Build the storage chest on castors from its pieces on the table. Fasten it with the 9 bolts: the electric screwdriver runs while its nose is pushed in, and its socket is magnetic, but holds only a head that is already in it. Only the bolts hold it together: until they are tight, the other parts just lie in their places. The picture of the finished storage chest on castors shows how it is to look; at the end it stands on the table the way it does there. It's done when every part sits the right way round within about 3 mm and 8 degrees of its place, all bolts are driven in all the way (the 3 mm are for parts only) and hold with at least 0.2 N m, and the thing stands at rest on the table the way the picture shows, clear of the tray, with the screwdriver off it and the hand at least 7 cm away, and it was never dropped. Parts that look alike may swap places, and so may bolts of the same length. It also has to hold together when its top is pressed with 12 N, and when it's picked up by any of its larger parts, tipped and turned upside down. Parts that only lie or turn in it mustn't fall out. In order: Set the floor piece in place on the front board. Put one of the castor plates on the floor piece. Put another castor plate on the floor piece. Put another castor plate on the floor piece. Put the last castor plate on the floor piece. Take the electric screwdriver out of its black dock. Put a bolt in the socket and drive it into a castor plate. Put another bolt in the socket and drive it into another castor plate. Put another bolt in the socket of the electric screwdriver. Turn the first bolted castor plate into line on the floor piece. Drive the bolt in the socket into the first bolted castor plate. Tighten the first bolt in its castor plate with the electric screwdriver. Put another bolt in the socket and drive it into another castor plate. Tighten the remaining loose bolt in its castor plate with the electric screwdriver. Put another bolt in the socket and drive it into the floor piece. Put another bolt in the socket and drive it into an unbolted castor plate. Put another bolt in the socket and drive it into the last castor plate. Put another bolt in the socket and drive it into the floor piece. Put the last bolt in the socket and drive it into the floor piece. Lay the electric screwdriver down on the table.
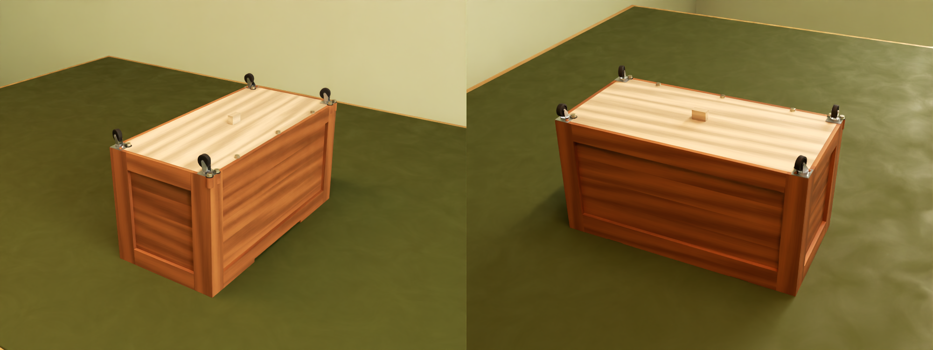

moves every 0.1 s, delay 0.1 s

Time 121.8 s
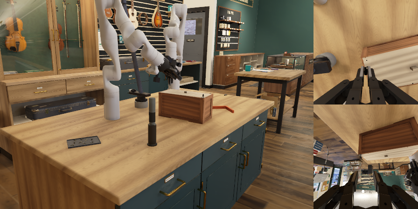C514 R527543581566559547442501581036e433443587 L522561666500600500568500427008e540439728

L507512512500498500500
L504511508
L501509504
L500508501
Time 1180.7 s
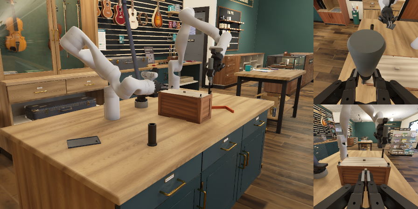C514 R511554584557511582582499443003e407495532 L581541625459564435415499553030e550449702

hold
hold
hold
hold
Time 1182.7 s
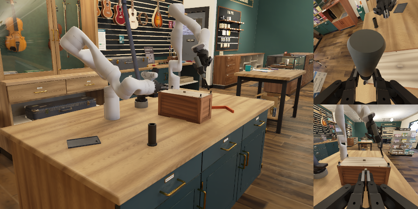C514 R511554584556511582582499443003e407495532 L568534628485567427423538551030e534437736

L472474480502500506500
L462481473502500507500
L459484470501500508500
L459485468502500508500
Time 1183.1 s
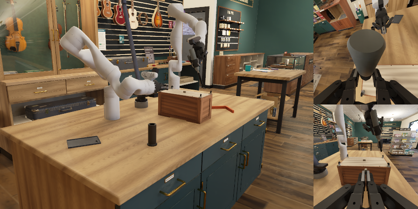C514 R511554584556511582582499443003e407495532 L554525618479567429419529551030e533437736

L460483467502501508500
L461481467502500508500e487505478
L462483468502500509500
L460486468502500509500
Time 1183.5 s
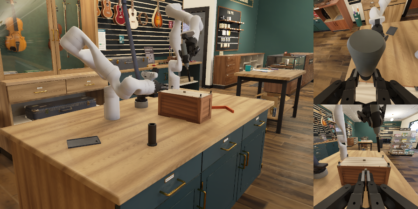C514 R511554584556511582582499443003e407495532 L537518605471567432417517552030e528439727

L462487468501500508500
L461486470501501508500
L463486472502500508500
L469488476502500507500
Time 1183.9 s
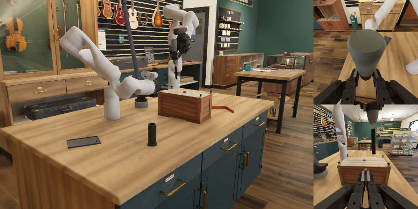C514 R511554584556511582582499443003e407495532 L521513592463566434415505553030e523442717

L475492481501500506500
L485498488500500504500
L493504495
L499505499
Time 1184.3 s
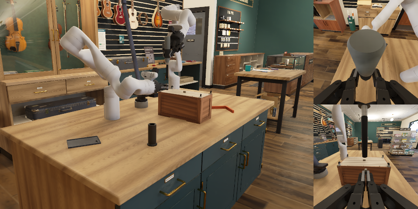C514 R511554584556511582582499443003e407495532 L514512586459565435415500553030e521444712

L501503500
hold
hold
hold
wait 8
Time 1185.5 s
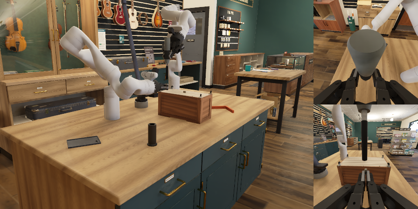C514 R511554584557511582582499443003e407495532 L514513586459564435415500553030e521444712

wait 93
L500501500
L499506498e496503495
L499511497
L499514498
L500511498
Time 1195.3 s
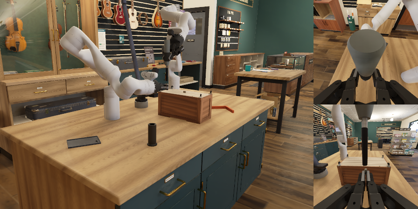C514 R511554584557511582582499443003e407495532 L513517585459564435415500553030e520445710

L501507499
L500503500
R500499500
L500501500
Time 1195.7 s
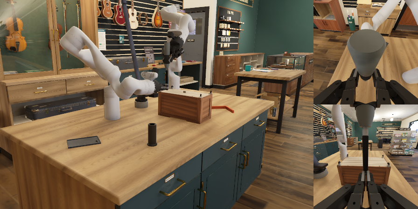C514 R511554584557511582582499443003e407495532 L514519585459564435415500553030e520446709

hold
hold
hold
hold
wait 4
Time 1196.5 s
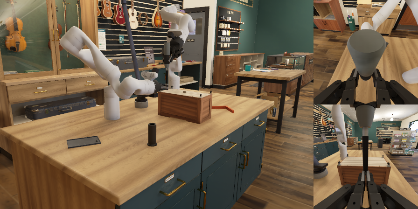C514 R511554584557511582582499443003e407495532 L514519585459564435415500553030e520446709

hold
hold
hold
hold
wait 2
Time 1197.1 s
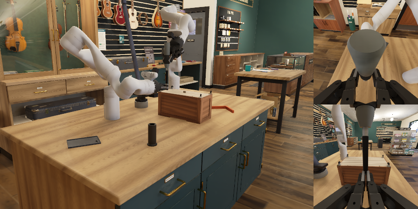C514 R511554584557511582582499443003e407495532 L514519585459564435415500553030e520446709

hold
hold
hold
hold
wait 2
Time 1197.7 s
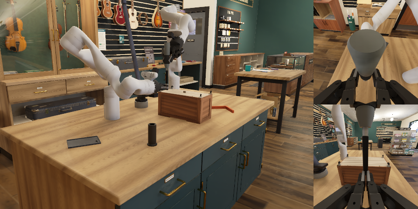C514 R511554584557511582582499443003e407495532 L514519585459564435415500553030e520446709

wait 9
L499501500
L499502500
hold
hold
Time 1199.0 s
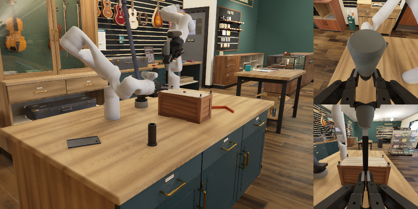C514 R511554584556511582582499443003e407495532 L513519585460564435415500553030e520446710

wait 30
R500499500501500500503 L499501499
L499500499
hold
L499500500
R498500497 L500498501
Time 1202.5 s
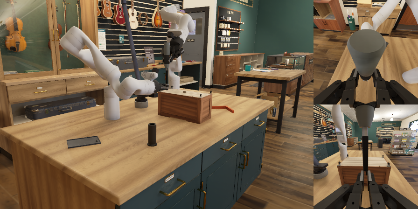C514 R511554584556511582582499443008e407495532 L513519585460564435415500553030e520446709

R495500493 L501495503
R488502484497500499500 L507496512501501500500
R480505478494499499500 L514498523500503500500
R475509475489499499500 L522504533499504501500
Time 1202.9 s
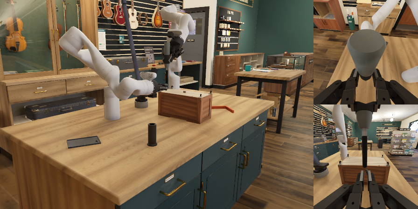C514 R508554580556512582582497443008e404495533 L515518588459565436416499554030e522444713

R473512477485498498500 L524512538500505501500
R474514480482497497500 L524514540500505500500
R476516482481496497500 L525513542500505500500
R476516484481495498500 L524514540501504500500e510496512
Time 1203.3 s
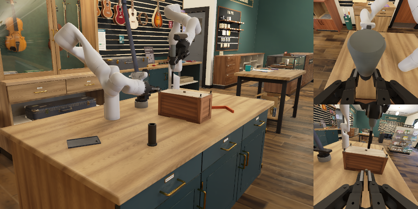C514 R497559571555528579583482448008e398489538 L525523604454564438419500559030e529441720

R475515485481495499500 L522516536501504500500
R475514485482494499500 L517518529501504500500
R476515485482493498500 L512520520500503500500
R476515484482493499500 L505518511
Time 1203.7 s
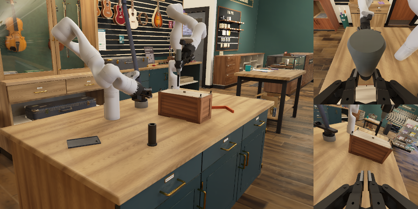C514 R486566564550547573586468461008e394483544 L533530618451564441423499564030e532440721

R476514484482493499500 L502513504
R476513483482492499500e497483515 L501506501
R475513483483491500500
R475513482483491501500
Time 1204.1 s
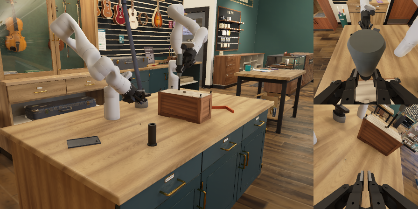C514 R476572557544563564589458481008e392477549 L534535620450564442423499564030e532441720

R475514482483491501500
R475514483483490501500e485499510
R474515482484490501500e477508506
R475515482484490501500e477510505
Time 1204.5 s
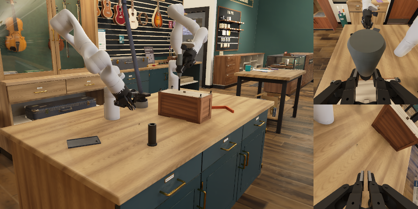C514 R465578550536578552590457503008e386476553 L534535620451564442423499564030e532441720

R476512483484489502500e482505507
R476512484485489503500e484504507
R475513484485488503500e486504507
R475514484485488503500e487503507
